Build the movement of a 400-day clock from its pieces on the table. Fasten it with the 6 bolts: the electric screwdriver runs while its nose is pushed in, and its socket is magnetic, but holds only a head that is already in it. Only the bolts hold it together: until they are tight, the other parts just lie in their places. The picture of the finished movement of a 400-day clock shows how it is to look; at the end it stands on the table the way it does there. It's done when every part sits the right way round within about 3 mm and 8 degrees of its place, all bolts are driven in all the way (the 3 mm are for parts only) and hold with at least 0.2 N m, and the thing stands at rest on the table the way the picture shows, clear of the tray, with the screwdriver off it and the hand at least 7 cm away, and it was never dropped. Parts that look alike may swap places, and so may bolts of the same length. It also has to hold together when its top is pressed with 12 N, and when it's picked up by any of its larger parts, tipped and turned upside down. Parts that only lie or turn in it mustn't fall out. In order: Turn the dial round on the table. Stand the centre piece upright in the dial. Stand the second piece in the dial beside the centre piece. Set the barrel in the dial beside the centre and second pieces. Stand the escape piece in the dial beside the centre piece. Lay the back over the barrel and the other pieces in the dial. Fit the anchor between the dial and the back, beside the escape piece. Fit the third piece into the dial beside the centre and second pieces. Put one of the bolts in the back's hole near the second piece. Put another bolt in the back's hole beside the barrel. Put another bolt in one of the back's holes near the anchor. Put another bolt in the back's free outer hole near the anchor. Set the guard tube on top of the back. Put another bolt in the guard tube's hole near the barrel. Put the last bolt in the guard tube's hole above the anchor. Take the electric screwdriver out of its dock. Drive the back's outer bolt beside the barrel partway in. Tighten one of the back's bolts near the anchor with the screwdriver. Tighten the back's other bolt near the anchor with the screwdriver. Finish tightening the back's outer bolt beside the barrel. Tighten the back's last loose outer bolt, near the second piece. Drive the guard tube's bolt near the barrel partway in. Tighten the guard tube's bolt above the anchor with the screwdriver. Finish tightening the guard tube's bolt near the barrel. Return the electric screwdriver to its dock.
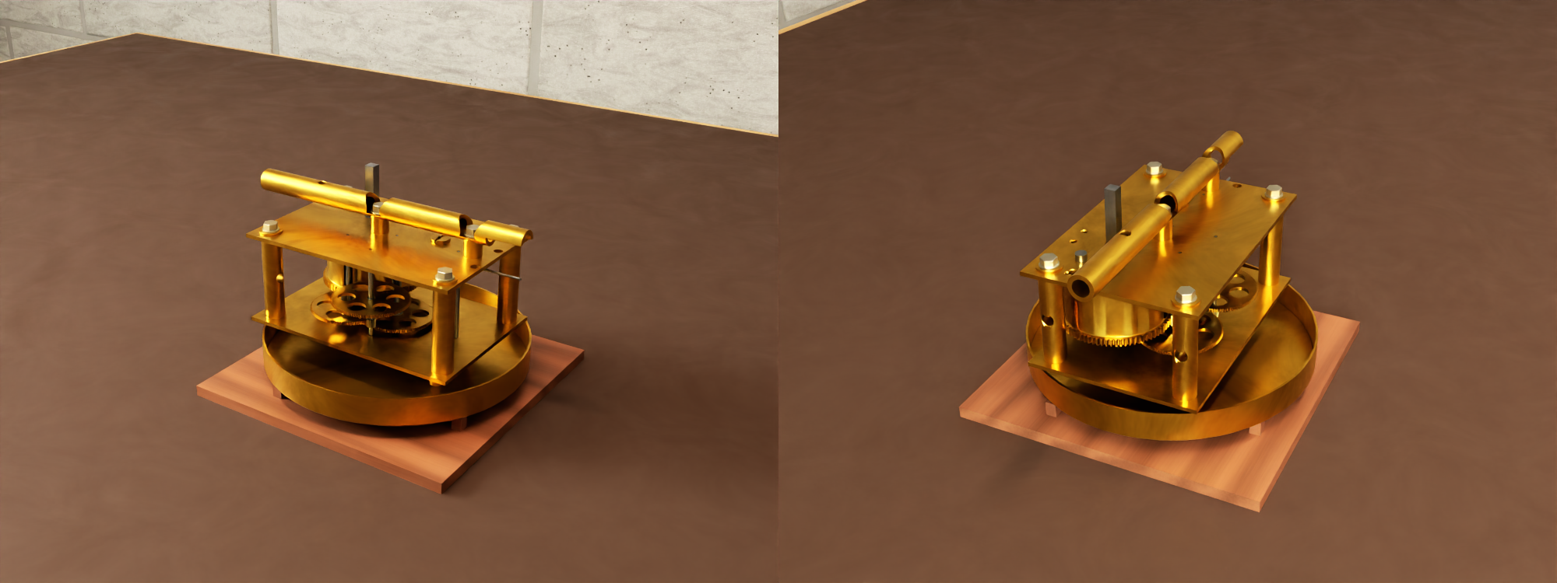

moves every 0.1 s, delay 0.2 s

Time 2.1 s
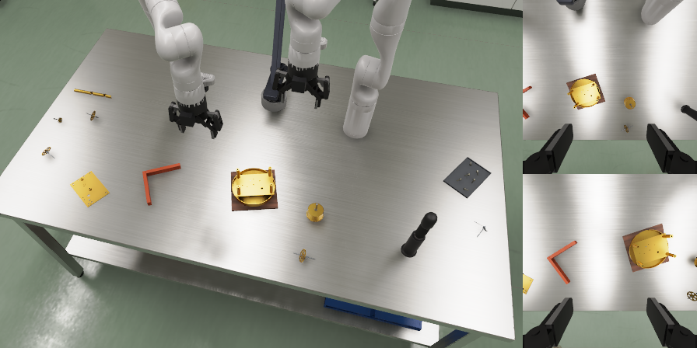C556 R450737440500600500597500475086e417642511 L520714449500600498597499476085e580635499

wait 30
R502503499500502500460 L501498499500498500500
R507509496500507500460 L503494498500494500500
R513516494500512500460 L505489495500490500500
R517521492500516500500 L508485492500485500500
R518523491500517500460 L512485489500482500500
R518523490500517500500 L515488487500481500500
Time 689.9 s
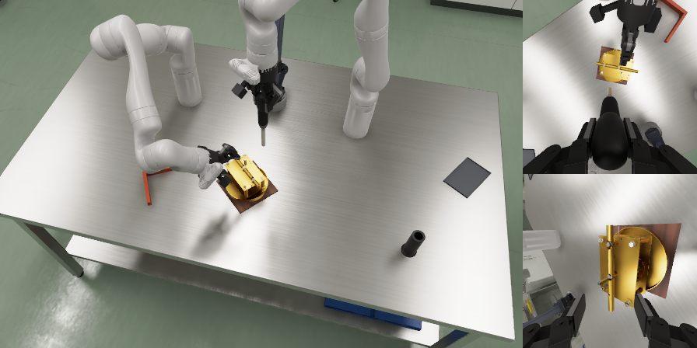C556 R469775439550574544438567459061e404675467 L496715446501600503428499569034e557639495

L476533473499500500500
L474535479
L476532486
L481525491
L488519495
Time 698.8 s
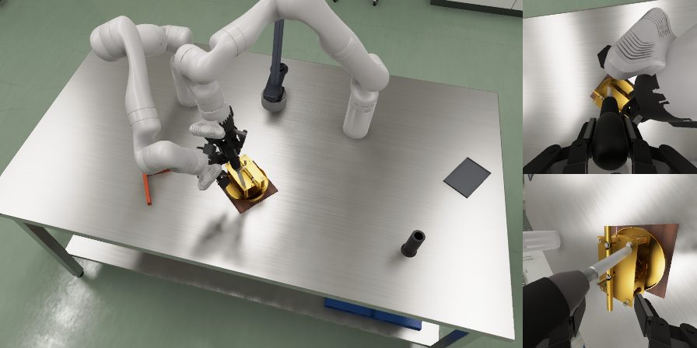C556 R468775439551574545438567460061e404676466 L472742430516599501404515523034e515662486

L501501498506536499500e520492474
L500501500506538499500e519493476
L501501499507538500500e519495474
L501501499508538500500e518497472
L501501499508537500500e517500471
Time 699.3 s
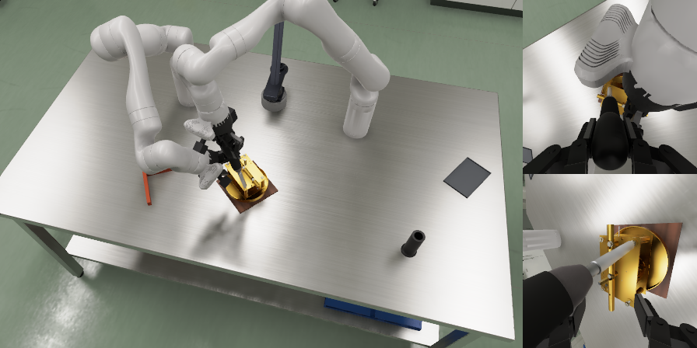C556 R469775440550574545438567459061e404675467 L472742429519598500424515563034e520660477

L500501500507535500500e515502473
L500501499506529500500
L500502499504517500500
L500502500500494500500e496499508
L500502501495474501500e490497521
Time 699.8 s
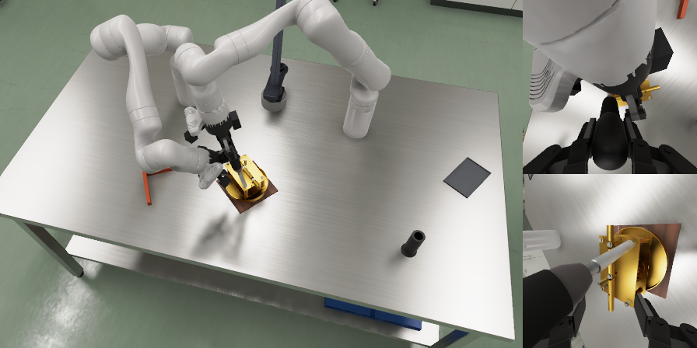C556 R469775439550574544438567459061e404675467 L472742429520598500477505597034e528660465

L500502501493465501500e486497527
L500502501493462500500e484500527
L500502501495467500500e485502523
L500502501497482500500
L500503501499494500500
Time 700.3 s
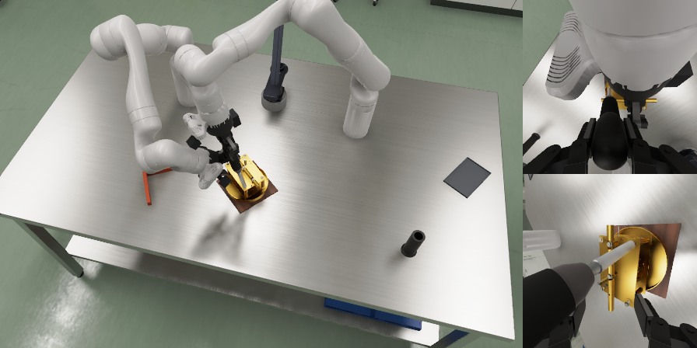C556 R469775439550574544438567459061e404675467 L472742428518598501441511580034e523659473

hold
hold
hold
hold
hold
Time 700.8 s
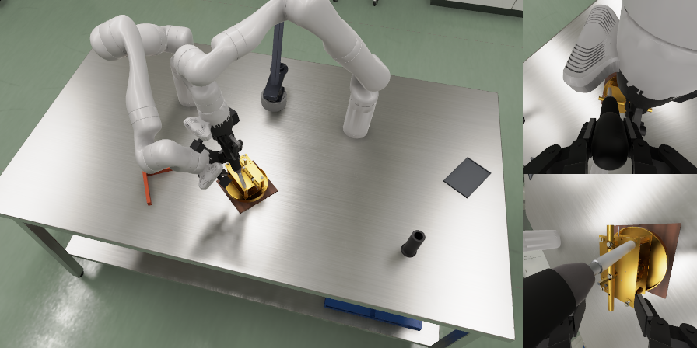C556 R469775439550574544438567459061e404675467 L472742428518598500429513570034e521660477

hold
hold
hold
hold
hold
hold
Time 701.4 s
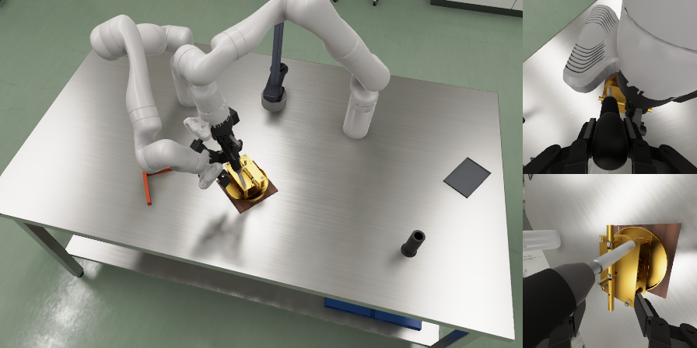C556 R469775439550574544438567459061e404675467 L472742428518598500429513570034e521660477

hold
hold
hold
L501501500
L500499500500498500500
L500499500498487500500e492503509
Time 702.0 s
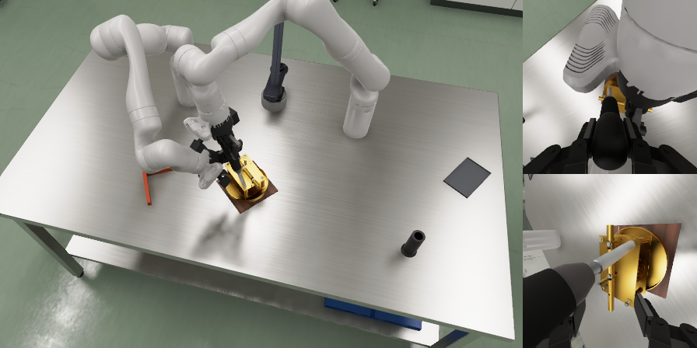C556 R469775439550574544438567459061e404675467 L472742428518598500429513570034e521660477

L500501500496473500500e485506519
L500501501494466500500e481508524
L500501501494464500500e479511525
L500501501494468500500e480512521
L500501497499492499500e493505502
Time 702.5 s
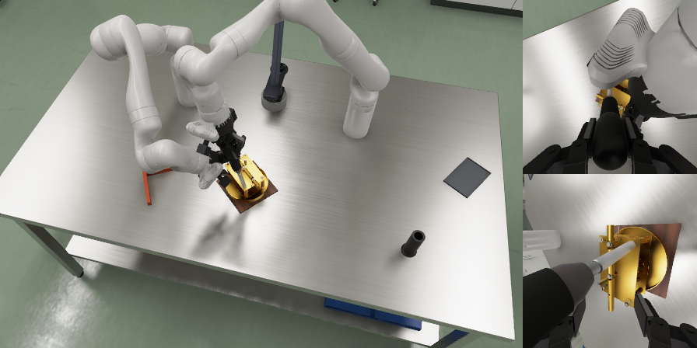C556 R469775439550574544438567459061e404675467 L472742428517599501411515543034e516662483

L501501495504518499500e509496483
L501501496506533499500e518491475
L500501499506537499500e520490476
L500501499506538500500e520492475
L501501499507538500500e520494473
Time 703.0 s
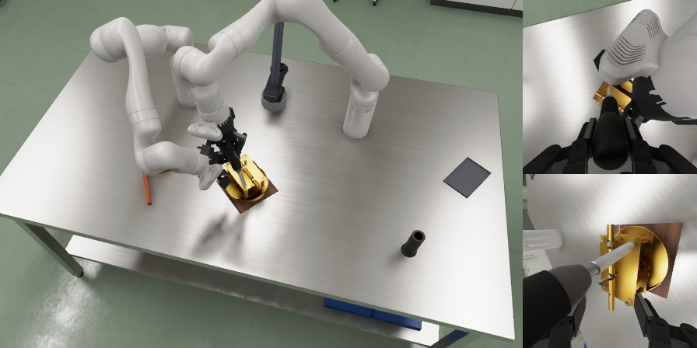C556 R469775440551573545438567460061e404676466 L472742428518598501411515544034e516662482

L501501499507537500500e519496473
L501501500507536500500e517499473
L501501499507533500500e515501475
L501501499506527500500
hold
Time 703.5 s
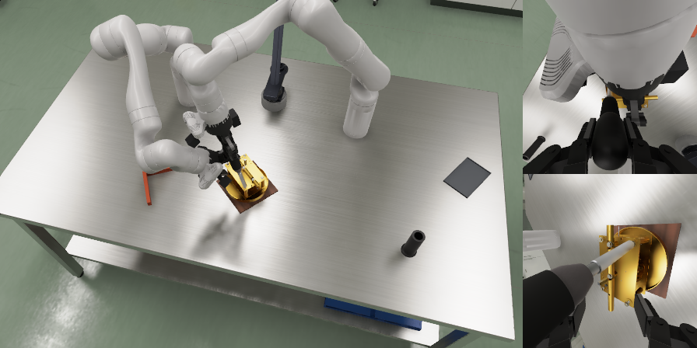C556 R469775439550574544438567459061e404675467 L472742429520598500459509591034e525659470

L500501500499490500500e494499510
L500502500495472501500e487499522
L500501500494464501500e484500527
L500501501493463500500e483502527
L500502501495470500500e486503520
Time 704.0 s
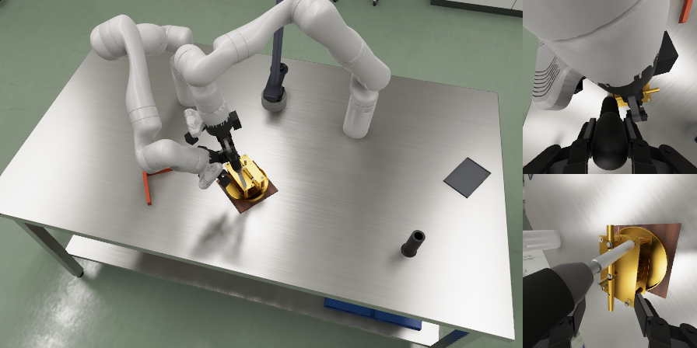C556 R469775439550574544438567459061e404675467 L472742428519598500462507592034e525659470

L500503501497485500500
hold
hold
hold
hold
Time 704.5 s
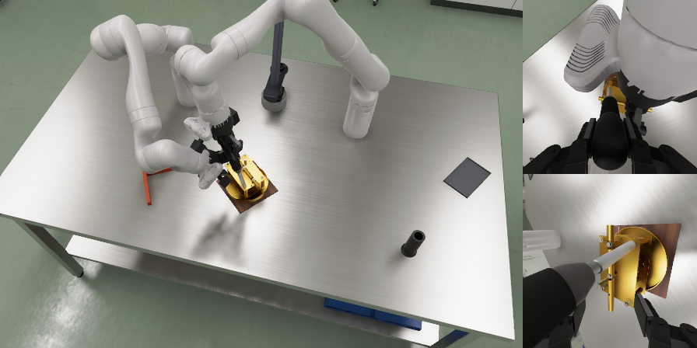C556 R469775439550574544438567459061e404675467 L472742428518598500429513569034e520660479

hold
hold
hold
hold
hold
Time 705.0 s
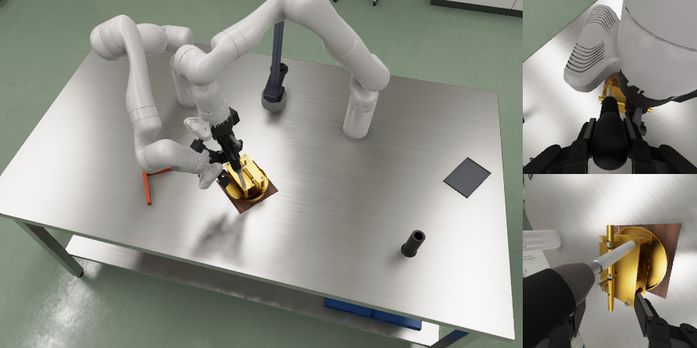C556 R469775439550574544438567459061e404675467 L472742428518598500429513570034e520660479

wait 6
L500500500
L500499500500500500500
hold
hold
hold
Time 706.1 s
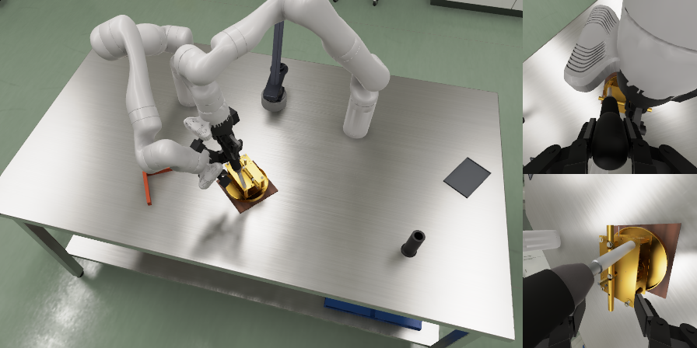C556 R469775439550574544438567459061e404675467 L472742428518598500429513569034e520660478

hold
hold
hold
L500499500
L500497500
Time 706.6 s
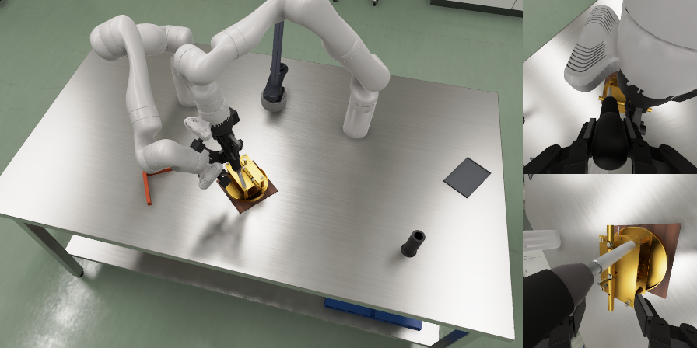C556 R469775439550574544438567459061e404675467 L472742428518598500429513570034e520660478

L502495500500500501500
L505493500501500503500
L510492500501500505500
L513493500501500507500
L514494500501500507500
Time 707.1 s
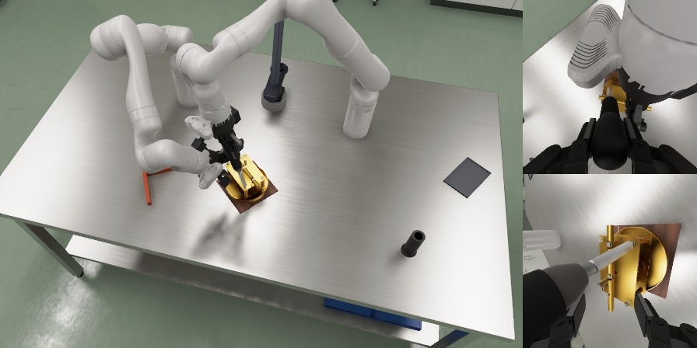C556 R469775439550574544438567459061e404675467 L473741429516599501429511570034e522658479

L513494500500500506500
L511495500500499505500
L510495500501500505500
L508496500501500504500
L505497501
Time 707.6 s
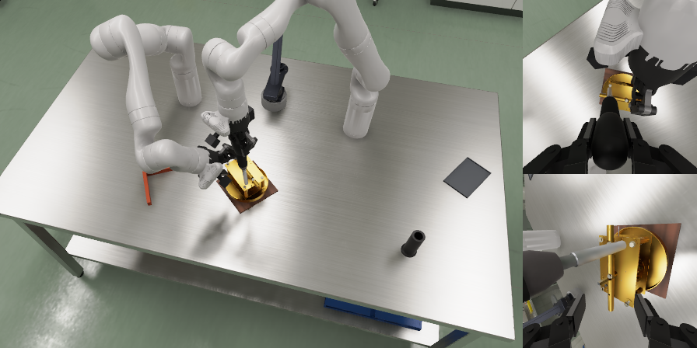C556 R469775439550574544438567459061e404675467 L480739429505600502428502569034e534650482

L502498501500500501500
hold
hold
hold
Le510498489
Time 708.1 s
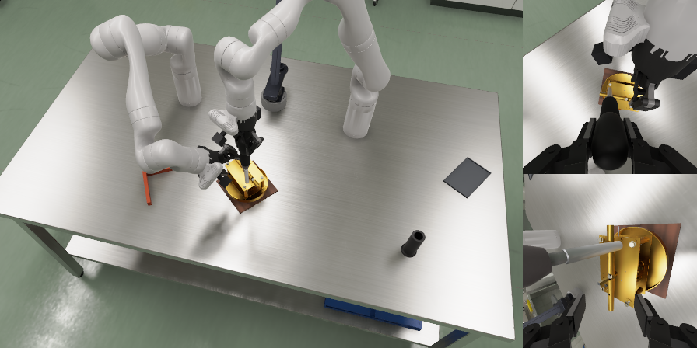C556 R469775439550574544438567459061e404675467 L482738429501600502428499569034e538648482

hold
hold
hold
hold
hold
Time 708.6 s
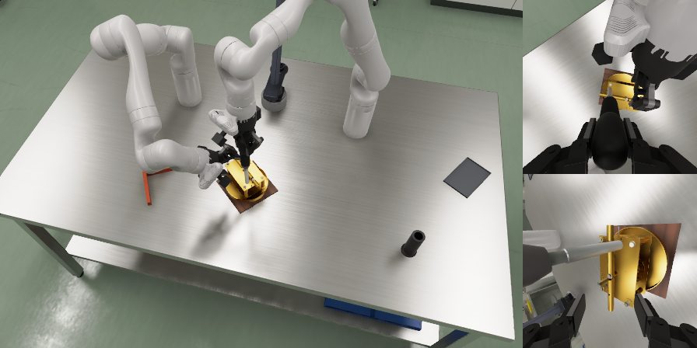C556 R469775439550574544438567459061e404675467 L482738429501600502428499570034e540647480

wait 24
L498499500500500499500
L493501500500500497500
L489503499500500495500
L486504499499500493500
L485503498499500492500
L482505500499500492500
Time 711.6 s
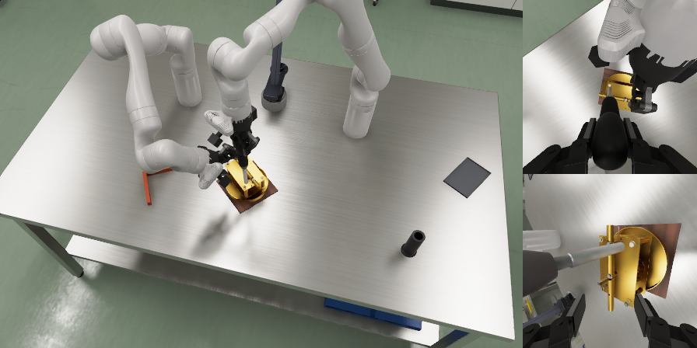C556 R469775439550574544438567459061e404675467 L480738429505600503428502569034e536650478

L484506499499500492500
L488505499500500494500
L493503499500500496500
L497502499
L499501500
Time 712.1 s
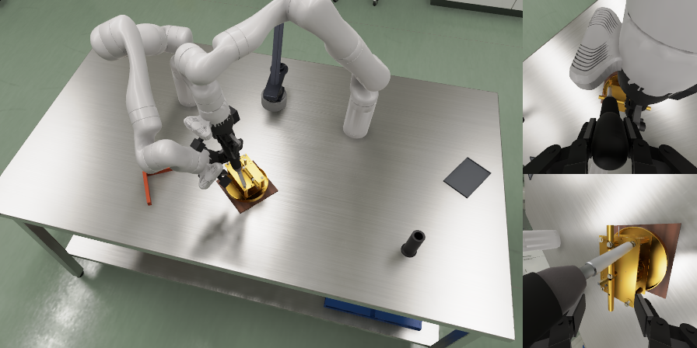C556 R469775439550574544438567459061e404675467 L472741428518598502429512569034e522660474

hold
hold
hold
hold
Le504499495
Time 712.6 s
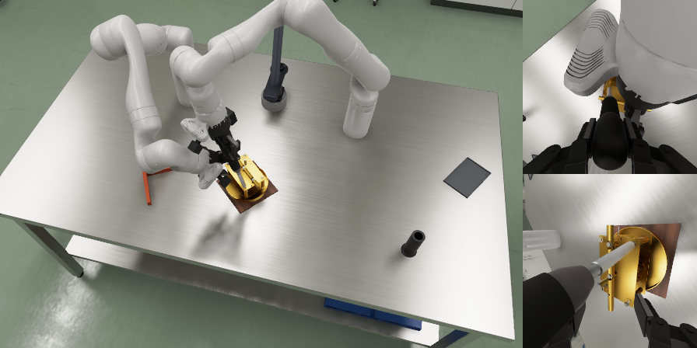C556 R469775439550574544438567459061e404675467 L471742428520598501429513569034e520662474

hold
hold
hold
hold
hold
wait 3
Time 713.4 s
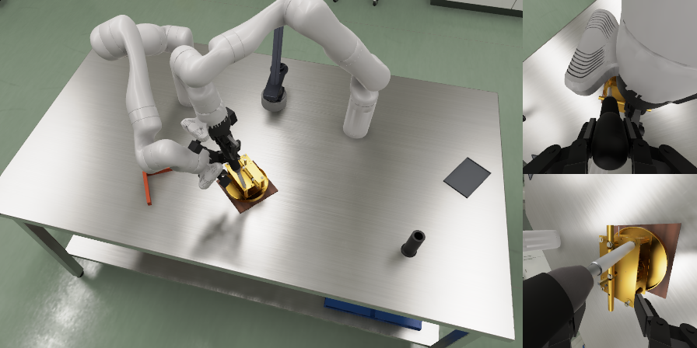C556 R469775439550574544438567459061e404675467 L471742428520598501429513569034e521661472

L500500500
L500501500
L501502500
hold
L500500500498493500500e497499506
L500501500496479500500e490502516
L500502501494469500500e484505523
L500502501493464500500e481508525
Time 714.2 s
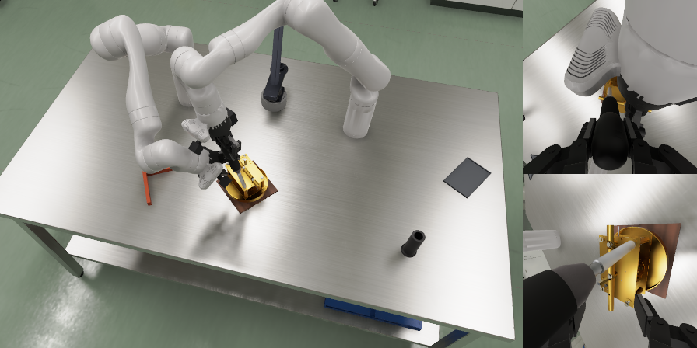C556 R469775439550574544438567459061e404675467 L471742428519598501427514567034e521661473

L499502500492463499500e478511524
L499502498497480499500
L500502495503509499500e502502486
L501502494507528499500e515495473
L500502497508535500500e519493472
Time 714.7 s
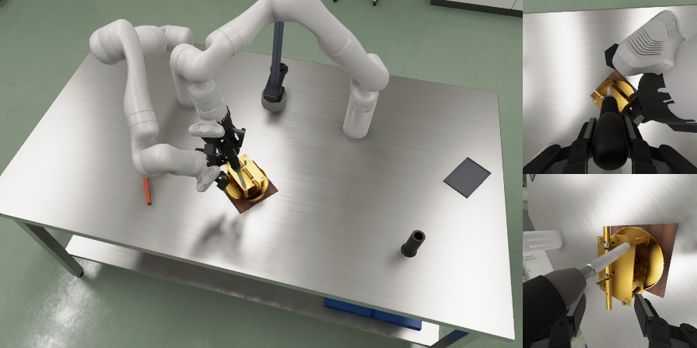C556 R468775438551572546439569461061e403677465 L471742429518598500404518520034e513663485

L500501500507534500500e516495477
L500499499504522500500
L500499499502509501500
hold
hold
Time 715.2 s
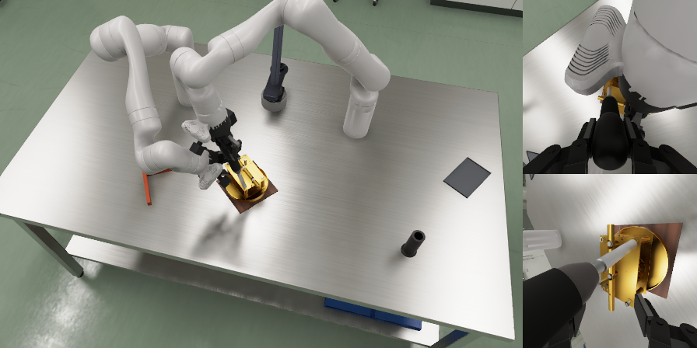C556 R469775440551574545438567459061e404675467 L471743428520598501427514566034e520662474

hold
hold
hold
hold
hold
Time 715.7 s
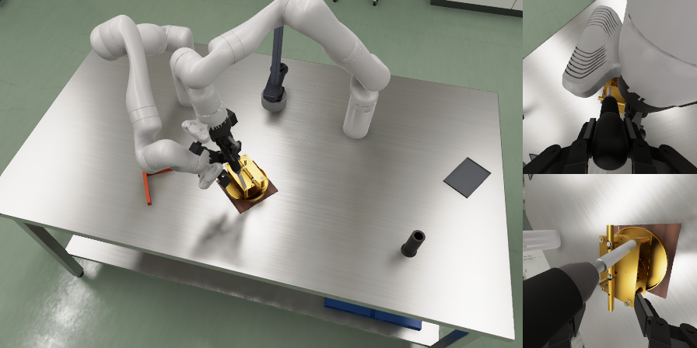C556 R469775439550574544438567459061e404675467 L471743428520598501428514568034e520662474

hold
hold
hold
hold
hold
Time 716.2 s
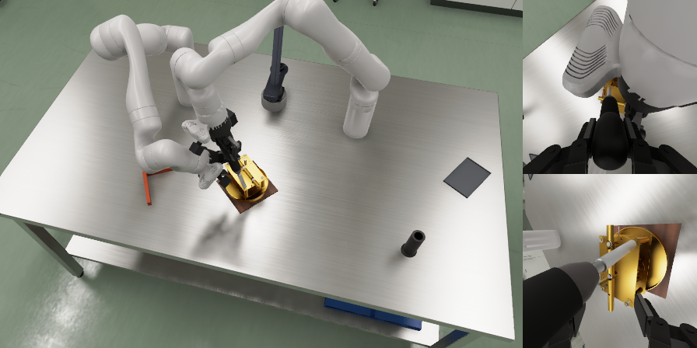C556 R469775439550574544438567459061e404675467 L471743428520598502428514568034e520662474

hold
L500499500
L503499500500500502500
L506498500500500504500
L509498499500500506500
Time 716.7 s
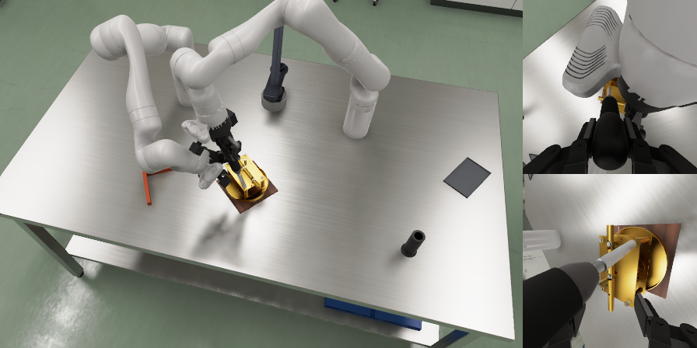C556 R469775439550574544438567459061e404675467 L471743428520598502428513568034e520661474

L511498499500500506500
L513498499500500507500
L514498500500500508500
L513498500500500508500
L510498500500500506500
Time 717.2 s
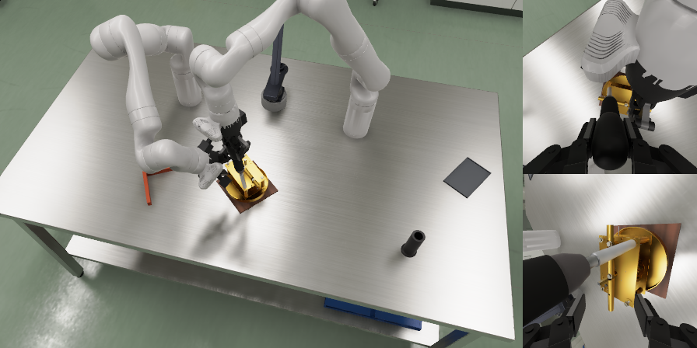C556 R469775439550574544438567459061e404675467 L476742428510600501427506568034e530654476

L506498500500500503500
L503498500500500502500
hold
hold
L500499500
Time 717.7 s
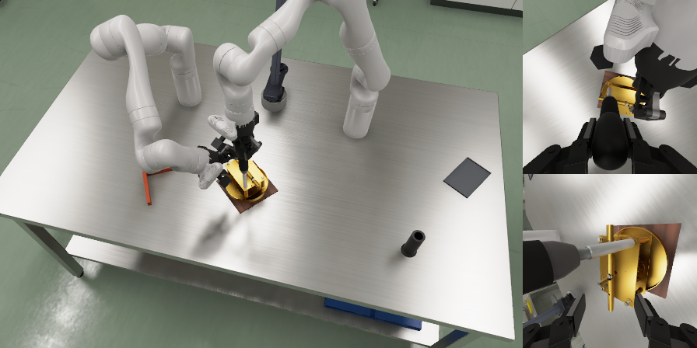C556 R469775439550574544438567459061e404675467 L481742428500600501426499568034e540648479

hold
Le505500493
hold
hold
hold
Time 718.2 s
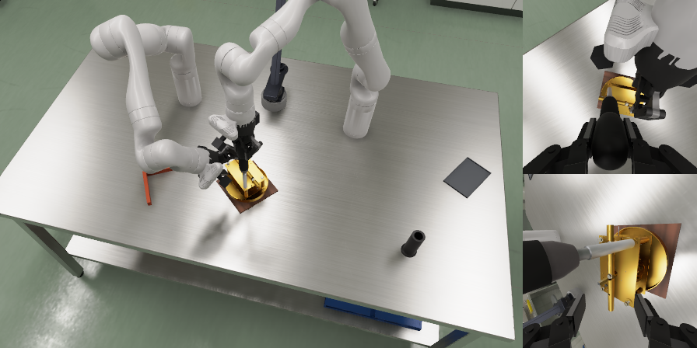C556 R469775439550574544438567459061e404675467 L481742428500600501426499568034e541648478

hold
hold
hold
hold
hold
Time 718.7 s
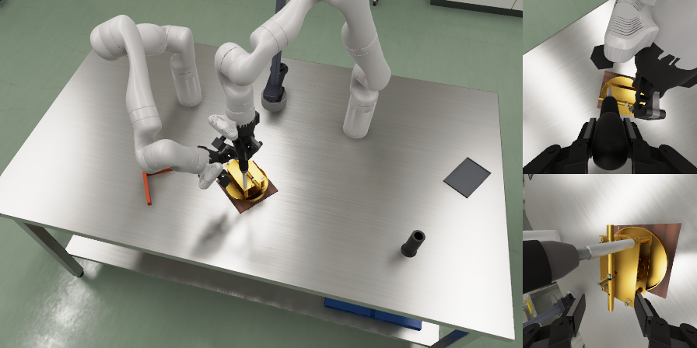C556 R469775439550574544438567459061e404675467 L481742428500600501426499568034e541648477

hold
hold
hold
L501499501499500501500
hold
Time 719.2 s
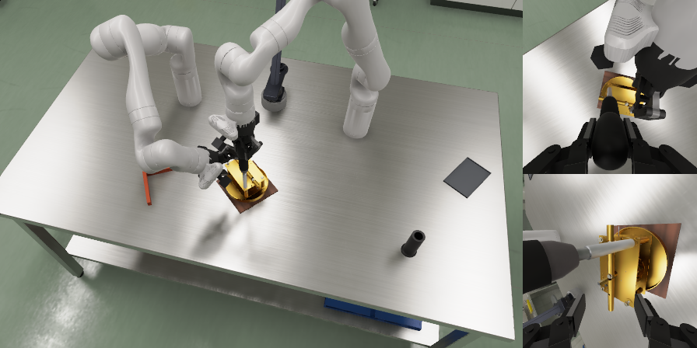C556 R469775439550574544438567459061e404675467 L481742428500600501426499568034e541648477

hold
hold
hold
hold
hold
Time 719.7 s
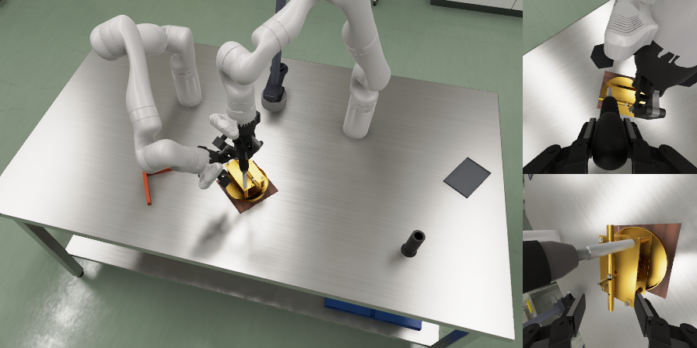C556 R469775439550574544438567459061e404675467 L481742428499600501426499568034e542647478

hold
L501499500
hold
hold
hold
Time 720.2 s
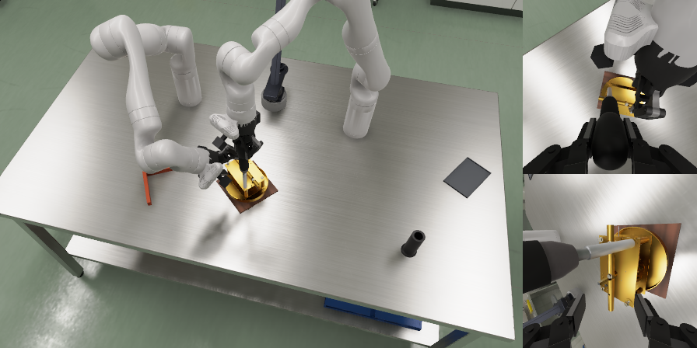C556 R469775439550574544438567459061e404675467 L481742428499600501426499568034e542647478

hold
hold
L500500500
L500502500
L500505500
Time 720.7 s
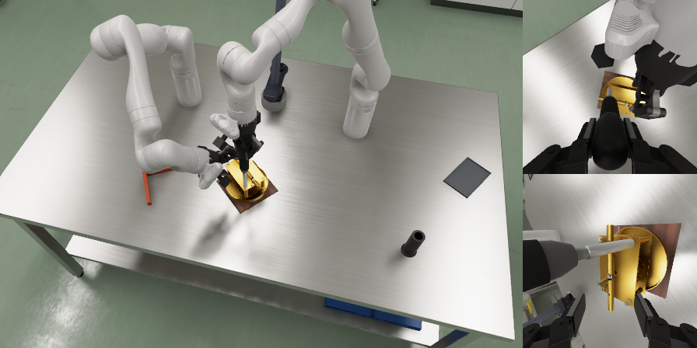C556 R469775439550574544438567459061e404675467 L481742428499600501426499568034e542647478

L500507500
L500508500
hold
hold
L500505501500500500500
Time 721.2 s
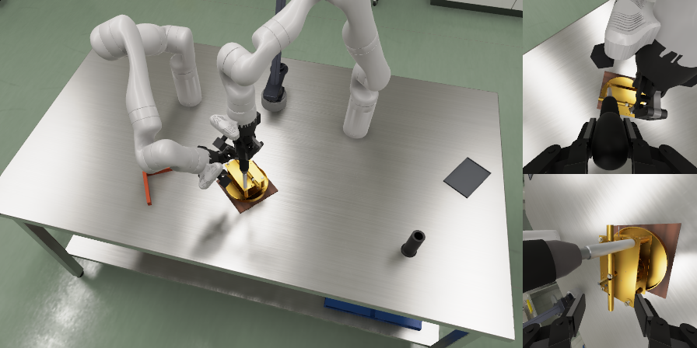C556 R469775439550574544438567459061e404675467 L481743428499600501426499568034e542647478

L500505501
hold
L500506500
hold
hold
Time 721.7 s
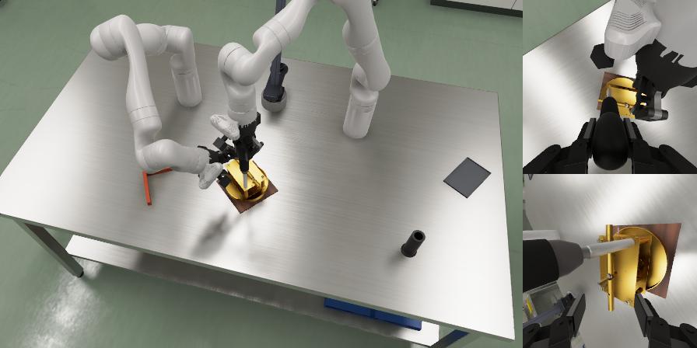C556 R469775439550574544438567459061e404675467 L481743428498600500426499568034e543647478

L501506501
L501507501
hold
hold
hold
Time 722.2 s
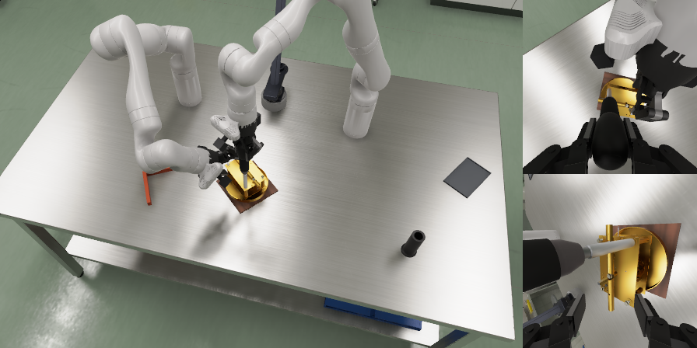C556 R469775439550574544438567459061e404675467 L481743428498600500426499568034e543647478

hold
L500507501
hold
hold
L500507500
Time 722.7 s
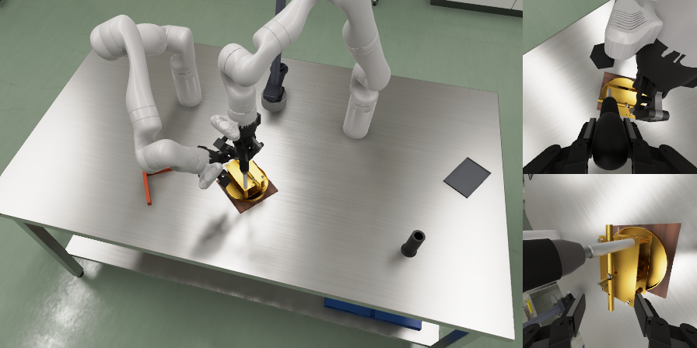C556 R469775439550574544438567459061e404675467 L481744428498600500426499568034e543647478

hold
hold
L501507501
hold
hold
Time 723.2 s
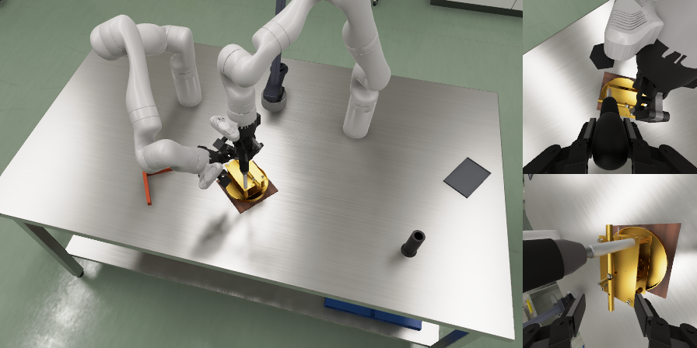C556 R469775439550574544438567459061e404675467 L481744428499600500426499568034e542647478

hold
hold
L500507501
hold
hold
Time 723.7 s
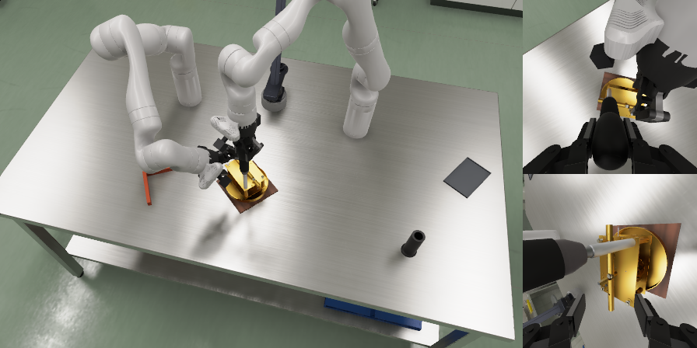C556 R469775439550574544438567459061e404675467 L481744428498600500426499568034e542647478

hold
L501507500
hold
hold
L500507501
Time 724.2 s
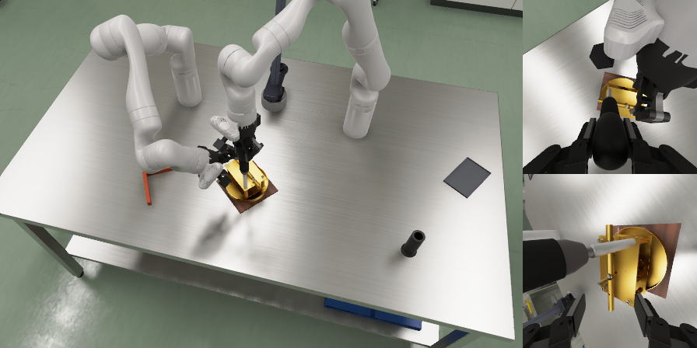C556 R469775439550574544438567459061e404675467 L481744428499600500426499568034e542647478

hold
L500507501
hold
hold
hold
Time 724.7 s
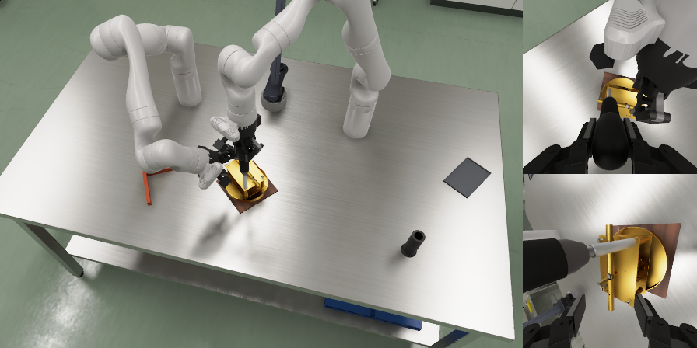C556 R469775439550574544438567459061e404675467 L481744428499600500426499568034e542647478

hold
hold
Le512501483
hold
hold
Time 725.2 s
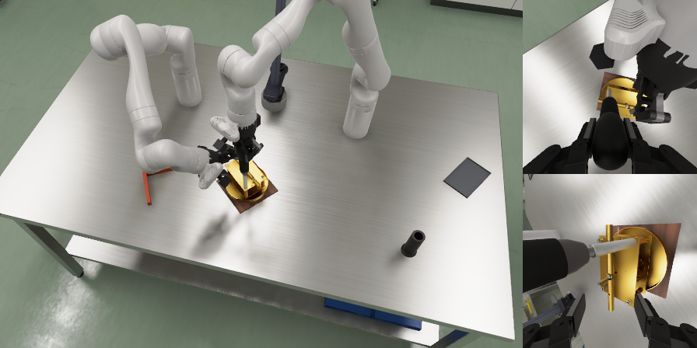C556 R469775439550574544438567459061e404675467 L481744428499600500426499568034e542647478

L501507500
hold
hold
hold
hold
